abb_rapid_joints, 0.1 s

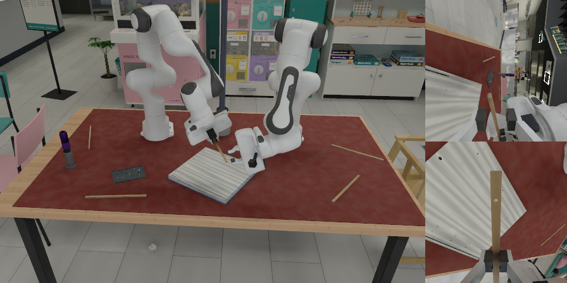R joints 25 2 17 142 38 33 -11, 410 -16 187, -13 36 -92, -31 87 38, 8. L joints 2 17 15 134 104 60 -65, 547 67 194, 17 -95 -27, -3 -28 96, 26. Camera 1731 67 973, -86 -6 -51, -7 100 0
T_ROB_R: MoveAbsJ [24.5,2.1,16.9,142.0,38.4,33.5,-10.6], vmax, fine, tool0;
T_ROB_R: g_MoveTo 7.7;
T_ROB_L: MoveAbsJ [2.4,16.7,14.9,133.7,104.1,59.8,-65.5], vmax, fine, tool0;
T_ROB_L: g_MoveTo 25.9;

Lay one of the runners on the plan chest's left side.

T_ROB_R: g_MoveTo 0.3;
T_ROB_L: MoveAbsJ [-2.3,24.8,14.8,125.0,94.6,70.7,-68.3], vmax, fine, tool0;
